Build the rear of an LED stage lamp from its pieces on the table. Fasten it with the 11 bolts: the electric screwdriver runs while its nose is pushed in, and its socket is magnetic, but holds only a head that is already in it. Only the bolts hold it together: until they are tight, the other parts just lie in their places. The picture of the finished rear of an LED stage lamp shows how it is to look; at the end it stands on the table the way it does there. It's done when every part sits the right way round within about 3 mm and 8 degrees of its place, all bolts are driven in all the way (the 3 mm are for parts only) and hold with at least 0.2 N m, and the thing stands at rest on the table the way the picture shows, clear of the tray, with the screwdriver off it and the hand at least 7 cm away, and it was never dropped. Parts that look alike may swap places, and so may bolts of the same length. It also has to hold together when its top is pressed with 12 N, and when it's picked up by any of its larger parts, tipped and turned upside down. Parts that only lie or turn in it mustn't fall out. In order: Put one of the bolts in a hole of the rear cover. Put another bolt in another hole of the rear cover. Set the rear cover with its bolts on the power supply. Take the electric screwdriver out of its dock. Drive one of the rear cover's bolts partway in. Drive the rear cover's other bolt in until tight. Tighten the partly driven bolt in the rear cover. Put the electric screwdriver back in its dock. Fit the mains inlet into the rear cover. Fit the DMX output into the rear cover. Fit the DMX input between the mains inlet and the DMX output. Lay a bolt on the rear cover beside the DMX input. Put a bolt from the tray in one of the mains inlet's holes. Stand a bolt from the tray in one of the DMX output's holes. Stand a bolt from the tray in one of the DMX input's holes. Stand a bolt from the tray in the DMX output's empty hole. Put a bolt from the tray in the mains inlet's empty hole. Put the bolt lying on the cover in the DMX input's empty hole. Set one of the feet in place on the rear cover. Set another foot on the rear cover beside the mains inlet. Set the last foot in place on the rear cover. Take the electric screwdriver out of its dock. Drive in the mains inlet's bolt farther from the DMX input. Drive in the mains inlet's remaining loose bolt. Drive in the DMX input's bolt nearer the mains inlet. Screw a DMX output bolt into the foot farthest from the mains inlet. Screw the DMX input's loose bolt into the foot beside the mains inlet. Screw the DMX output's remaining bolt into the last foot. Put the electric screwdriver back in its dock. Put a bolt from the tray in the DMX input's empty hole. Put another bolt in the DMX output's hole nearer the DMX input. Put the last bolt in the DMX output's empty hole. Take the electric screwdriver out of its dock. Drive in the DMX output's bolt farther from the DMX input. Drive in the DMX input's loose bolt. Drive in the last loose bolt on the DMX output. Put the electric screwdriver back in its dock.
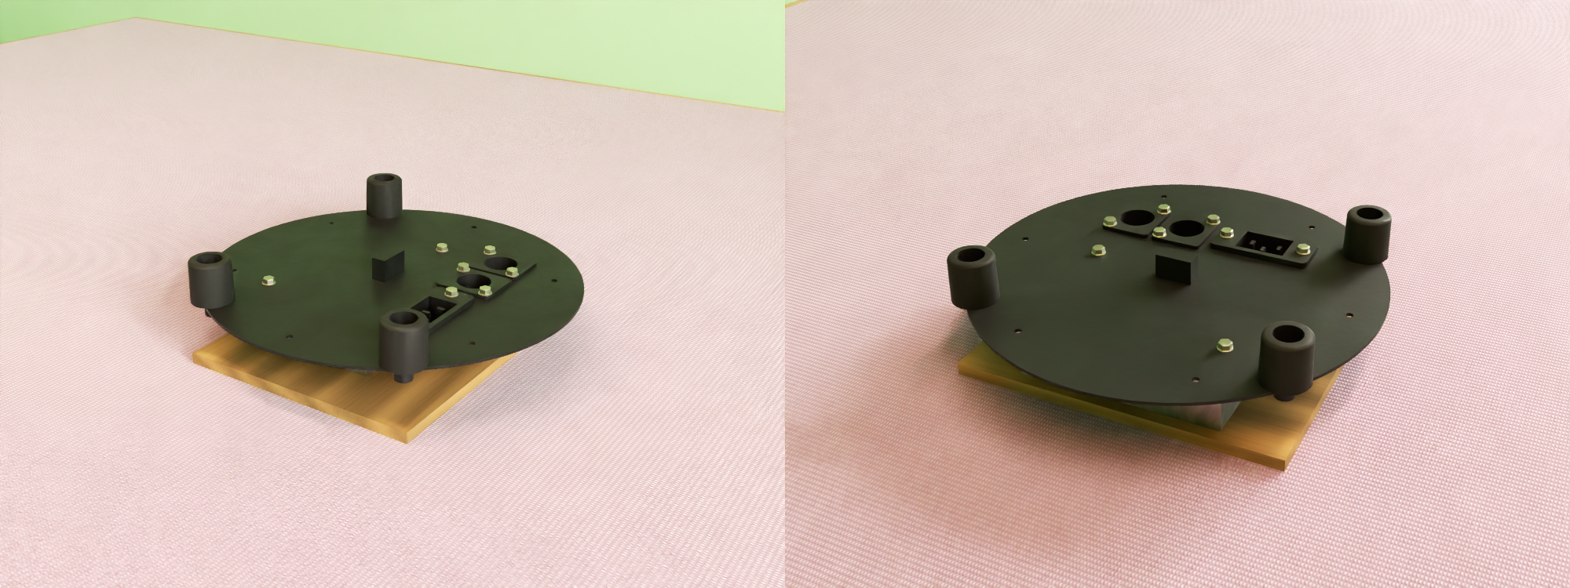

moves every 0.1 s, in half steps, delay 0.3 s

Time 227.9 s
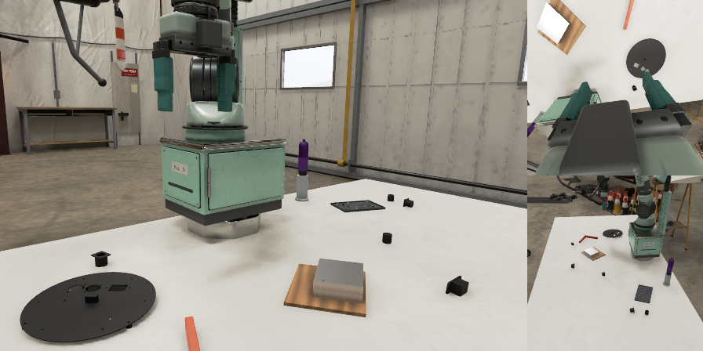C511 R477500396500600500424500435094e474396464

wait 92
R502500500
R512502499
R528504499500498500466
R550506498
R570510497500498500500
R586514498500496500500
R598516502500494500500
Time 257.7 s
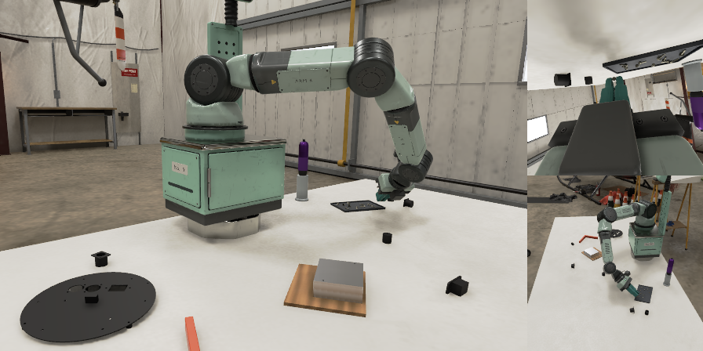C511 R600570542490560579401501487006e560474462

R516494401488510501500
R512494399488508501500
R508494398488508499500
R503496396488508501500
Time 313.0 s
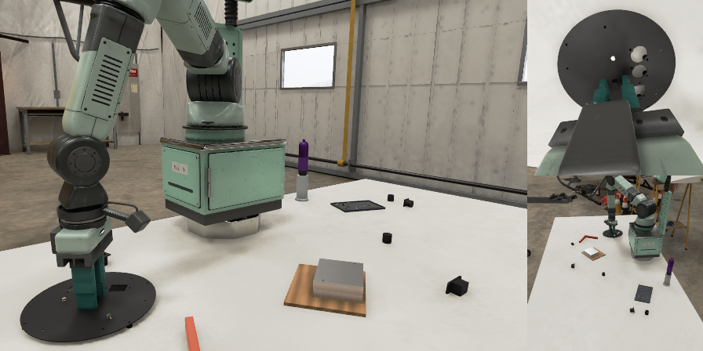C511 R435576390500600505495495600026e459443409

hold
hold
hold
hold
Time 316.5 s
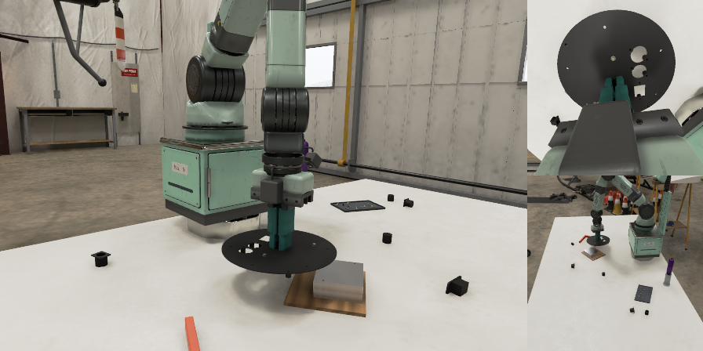C511 R516558406500600501411499546008e512423433

R540520508500486500500
R522520503500492500500
R508516500
R502510498
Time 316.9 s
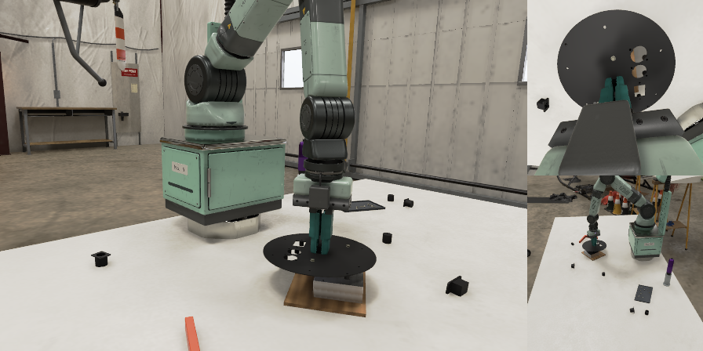C511 R531562409500600500404500528008e521428435

hold
R500500500
hold
hold
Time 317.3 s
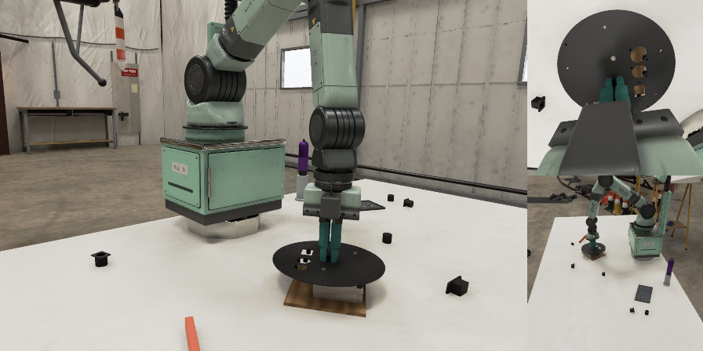C511 R533566409500600500403500526008e522430434

hold
hold
hold
hold
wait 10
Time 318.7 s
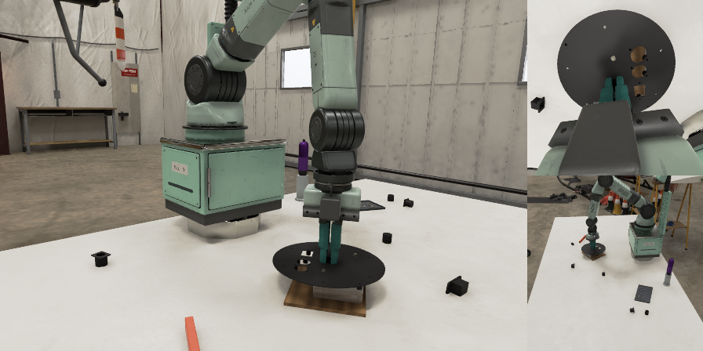C511 R533566409500600500403500526008e522430434

hold
hold
hold
hold
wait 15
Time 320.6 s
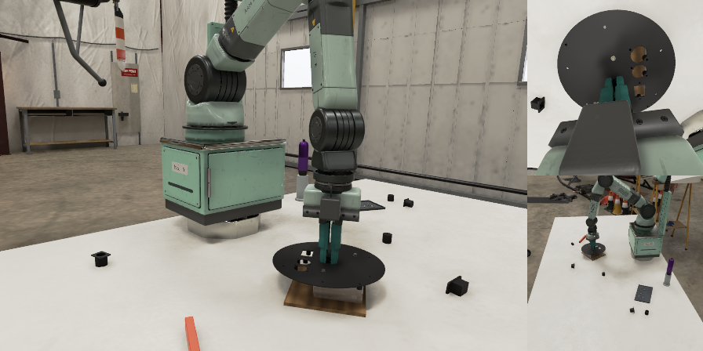C511 R533566409500600500403500526008e522430434

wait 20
R500500500
R500502500
R500502500
R500502500
R500502500
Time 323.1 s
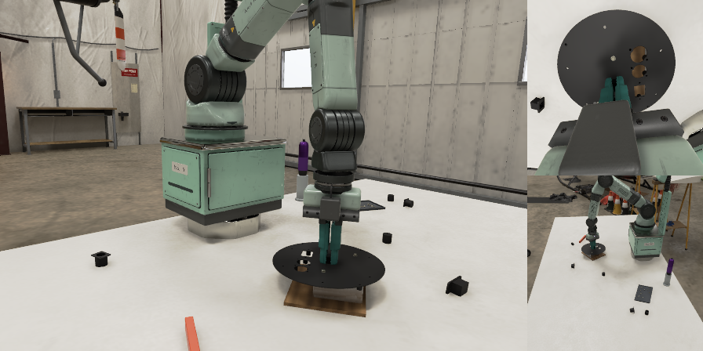C511 R533567409500600500403500526008e522431433

R500502500
R500502500
R500502500
R500502500
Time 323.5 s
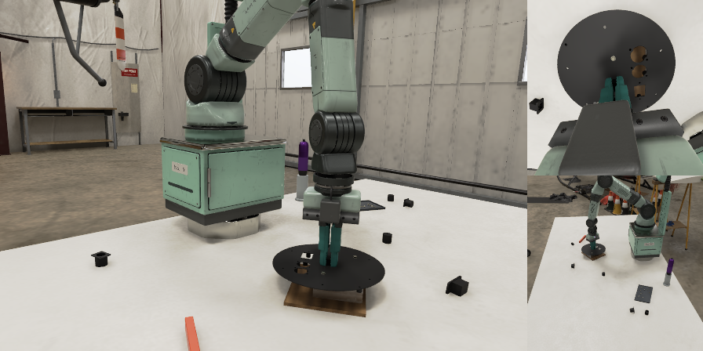C511 R533567409500600500403500526008e522431433

R500502500
R500502500
R500502500
R500502500
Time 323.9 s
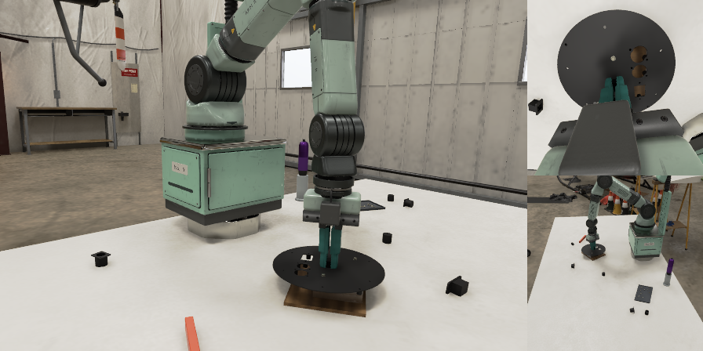C511 R533568409500600500403500526008e523432432

R500502500
R500502500
R500502500
R500502500
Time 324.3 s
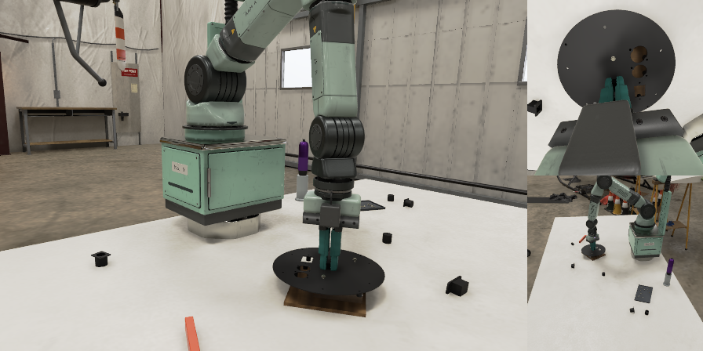C511 R533569410500600500403500526008e523433432

R500502500
R500498500
hold
hold
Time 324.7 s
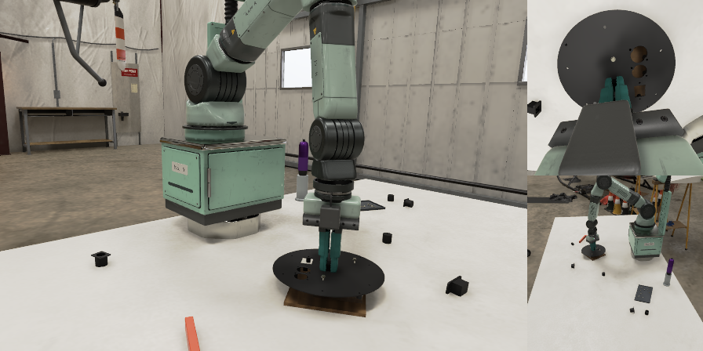C511 R533570410500600500403500526008e523433432

hold
hold
hold
hold
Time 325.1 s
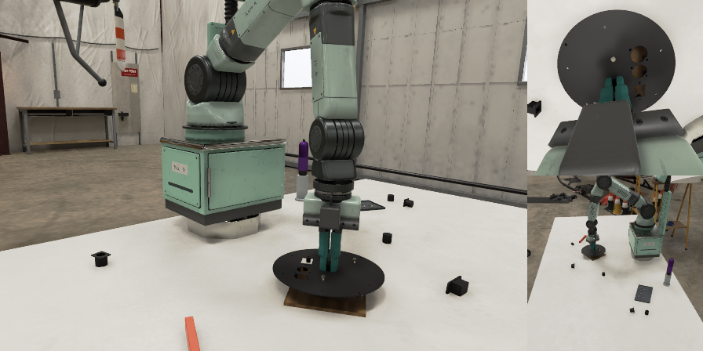C511 R533570410500600500403500526008e523433432

hold
hold
hold
hold
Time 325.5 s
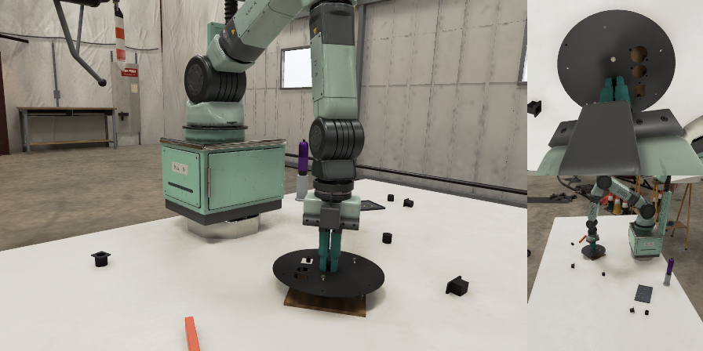C511 R533570410500600500403500526008e523433432

hold
hold
hold
hold
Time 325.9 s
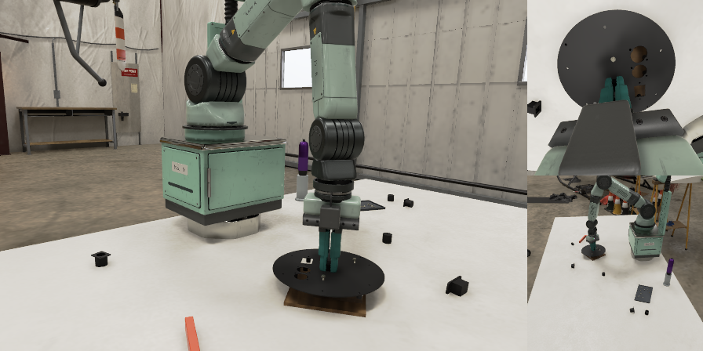C511 R533570410500600500403500526008e523433432

hold
hold
hold
hold
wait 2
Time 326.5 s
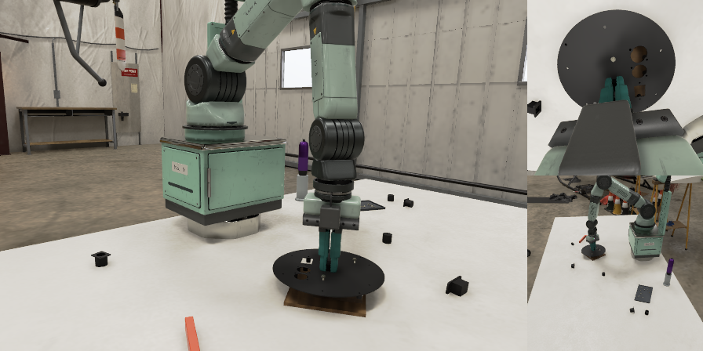C511 R533570410500600500403500526008e523433432

hold
hold
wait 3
R500494500
R500488500
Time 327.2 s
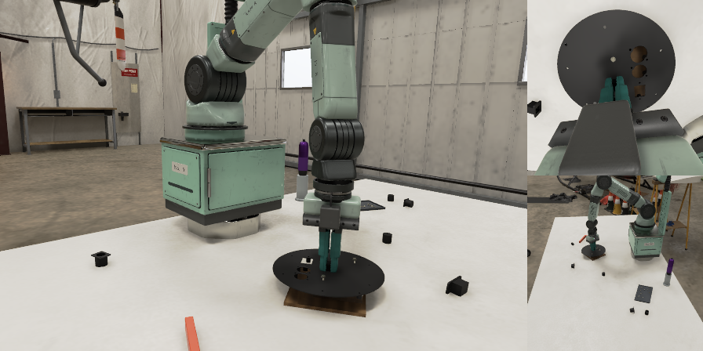C511 R533570410500600500403500526008e523433432

R500484500
R500486500
R500490500
hold
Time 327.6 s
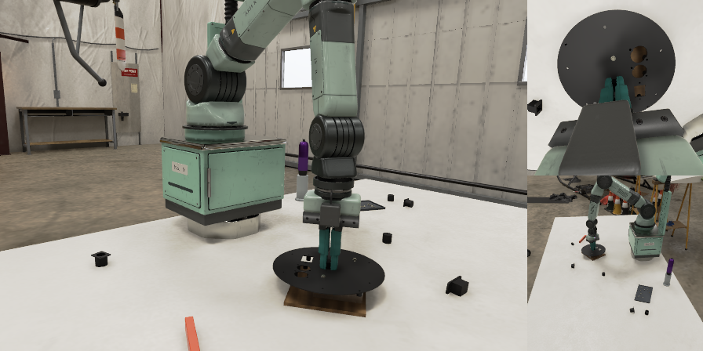C511 R533568410500600500403500526008e522432433

hold
hold
hold
hold
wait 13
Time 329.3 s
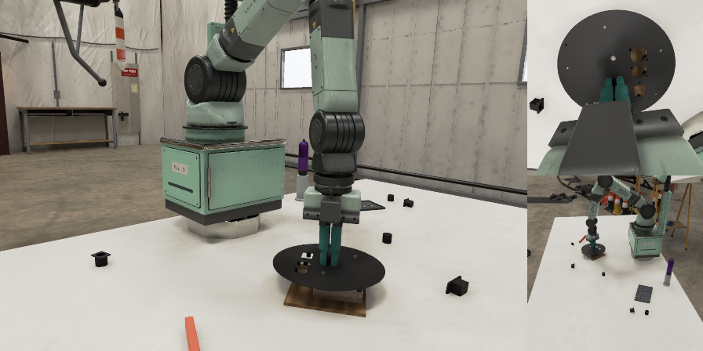C511 R533567410500600500403500526008e522431433

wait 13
R500500500
R500502500
R500502500
R500502500
R500502500
R500502500
R500502500
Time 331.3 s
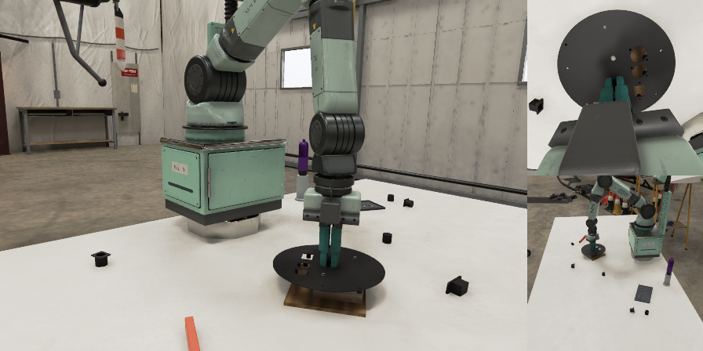C511 R533568410500600500403500526008e523432433

R500502500
R500502500
R500502500
R500502500
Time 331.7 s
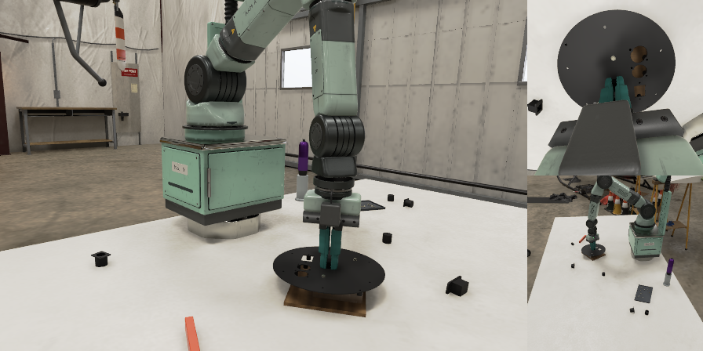C511 R533569410500600500403500526008e523433432

R500502500
R500502500
R500498500
hold
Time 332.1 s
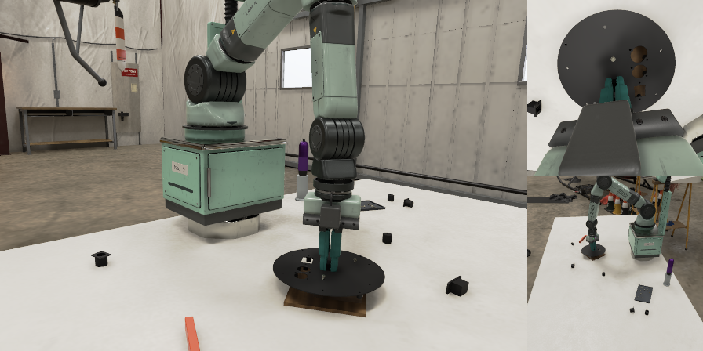C511 R533570410500600500403500526008e523433432

hold
hold
hold
hold
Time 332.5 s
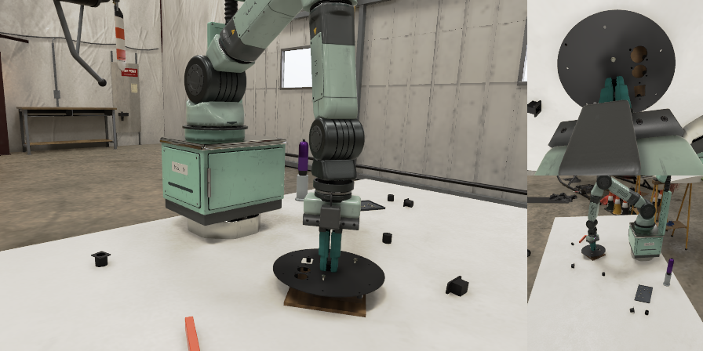C511 R533570410500600500403500526008e523433432

hold
hold
hold
hold
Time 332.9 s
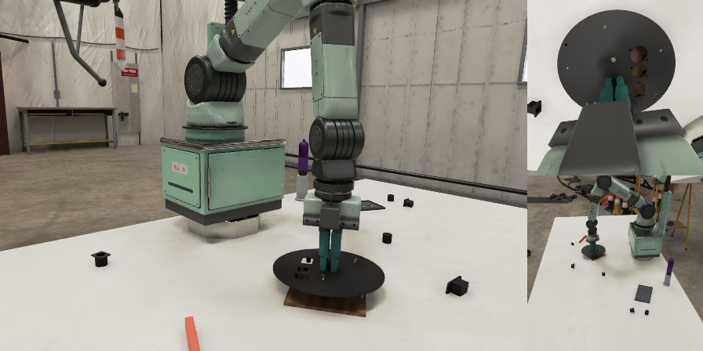C511 R533570410500600500403500526008e523433432

hold
hold
hold
hold
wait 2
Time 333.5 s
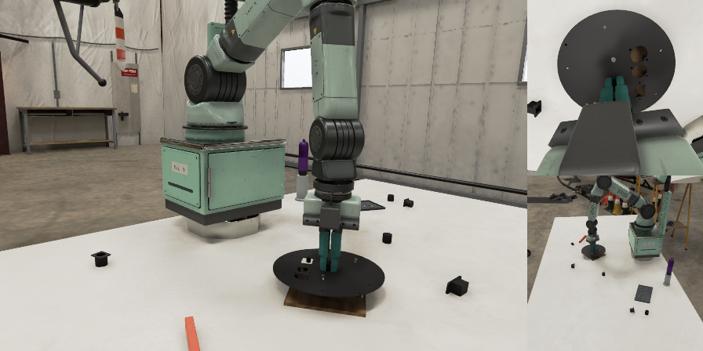C511 R533570410500600500403500526008e523433432

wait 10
R500500500500500500540
R500500500500500500540
R500500500500500500540
R500500500500500500540
R500500500500500500540
R500500500500500500539
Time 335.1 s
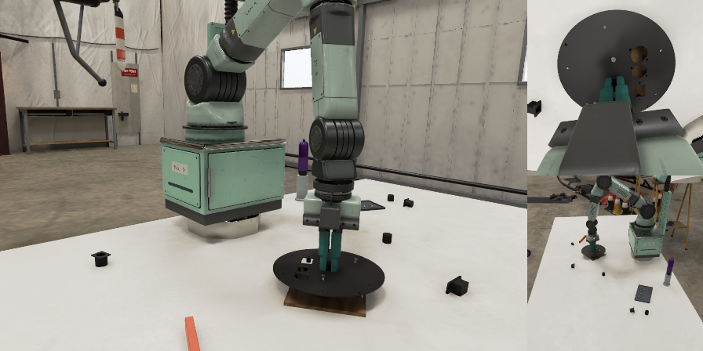C511 R533570410500600500403500526023e523433432

hold
hold
hold
hold
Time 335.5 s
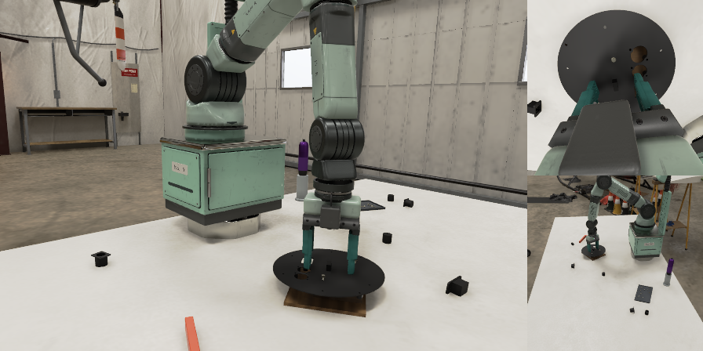C511 R533570410500600500403500526076e523433432

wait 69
R500498500
R500492500
R502484504500498500484
R513472511500496500500
R527464519500492500500
R544458534500484500500
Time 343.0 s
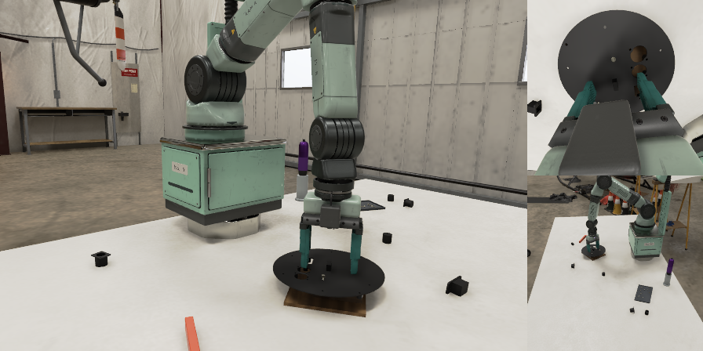C511 R533569410500600500403500526076e523432433

R556460548500478500500
R567462559500474500500
R569466567500472500500
R569468573500470500500
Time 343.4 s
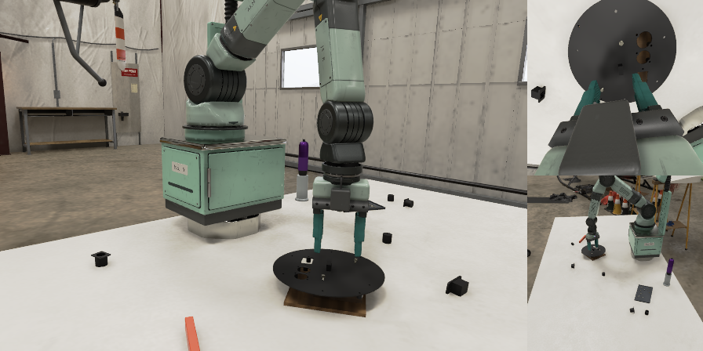C511 R542560417500600500401500514060e526425443

R563470577500470502500
R562470579500470500500
R558470584502470500500
R554470590502468500500
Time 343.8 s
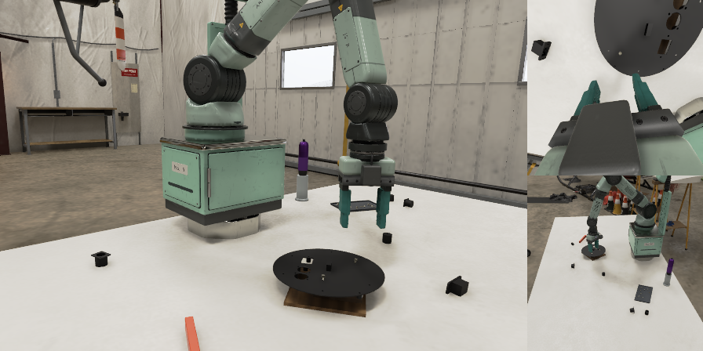C511 R555553430500600500400500495060e531421459

R546472590500470500500
R542472594500470500500
R538472596500470500500
R532472599500470500500
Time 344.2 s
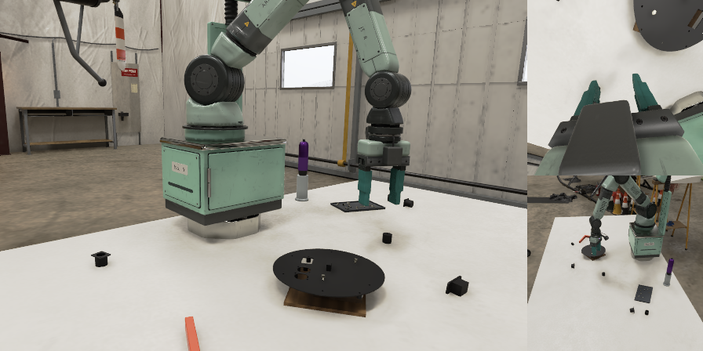C511 R568546451500600500405500470060e533417472

R526474597500470500500
R521474603502468500500
R515474603502468500500
R509476604500470500500
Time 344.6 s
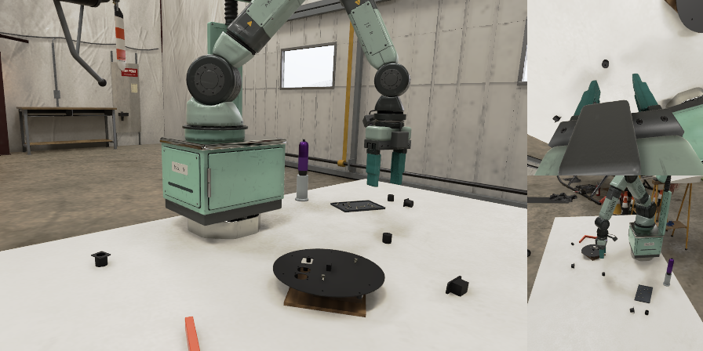C511 R575541469500600499412499452060e532414485

R503478604500470500500
R497478604500468500500
R492478602500468500500
R486478601500470500500
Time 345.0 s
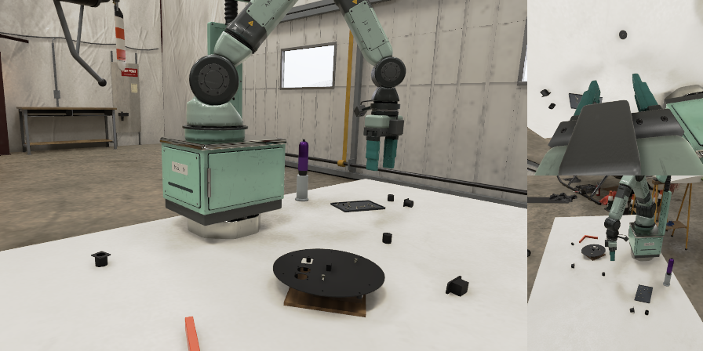C511 R578535492500600499426499433060e528411496

R479480605502468500500
R472482603502468500500
R468482599500470500500
R462480598500468500500
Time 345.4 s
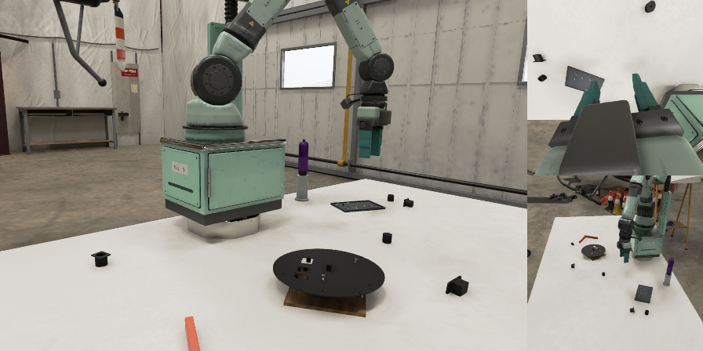C511 R575530517500600500446500416060e523409505

R456480596500468500500e479492519
R450484590500468500500e488494505
R446484590500468500500e494496500
R442486585502470500500e496498500
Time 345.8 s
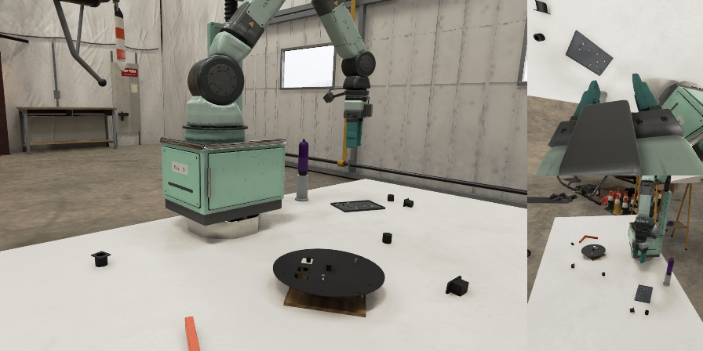C511 R568527535500600499465500407060e518407511

R435486581502470500500e500500500
R429488577500468500500e504502502
R429492571500468502500e510506506
R437498559500474502500e510508510
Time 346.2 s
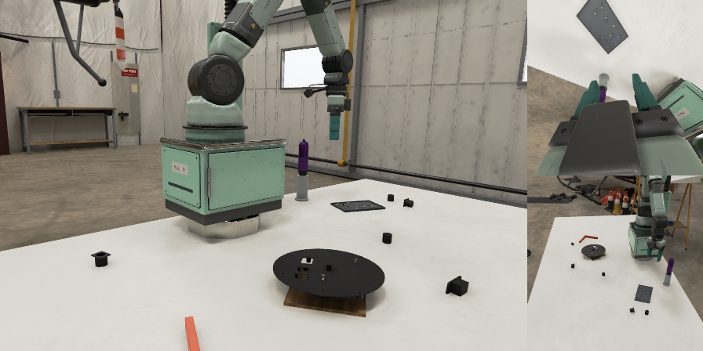C511 R556523555501600500487500401060e517407511

R452504544500482500500e510510510
R467506529500488500500
R483506515502492500500
R494504504
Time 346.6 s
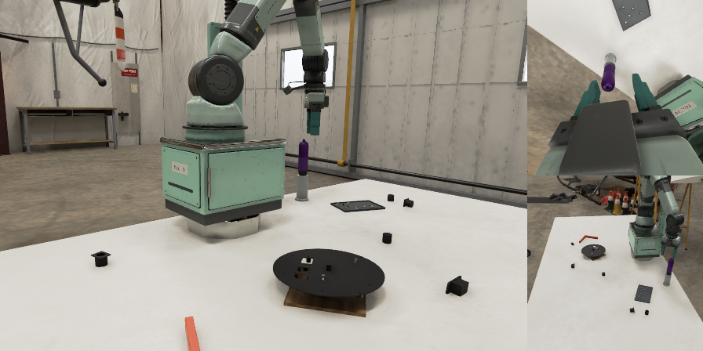C511 R541522570501600499510499400060e519408513

hold
hold
R500500500
hold
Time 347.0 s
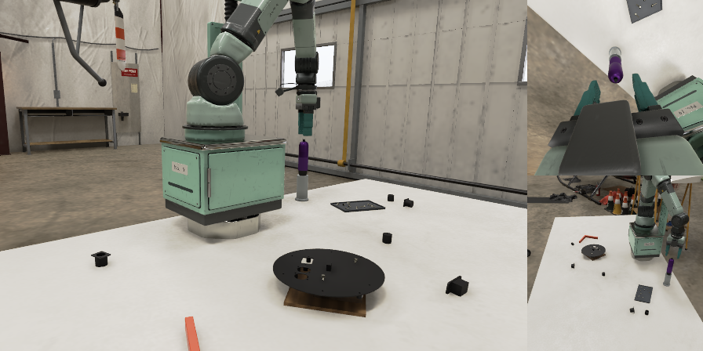C511 R539523572501600500513500401060e519409514

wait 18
R500502500
R498508500
R496518500500500500492
R496530500
R498542500
R498554498
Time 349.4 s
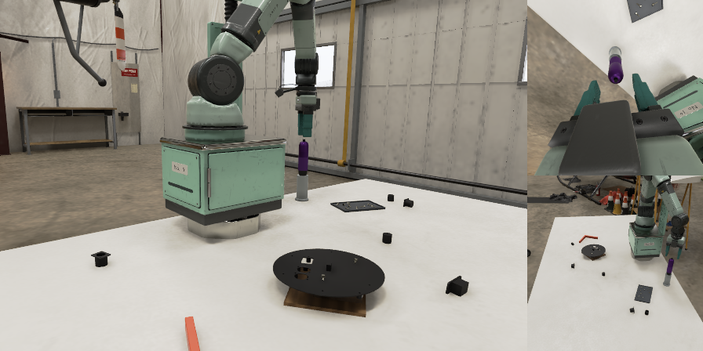C511 R538525572501600500513500401060e519409515

R498558500
R500556500
R500544500
R500528498500500500500
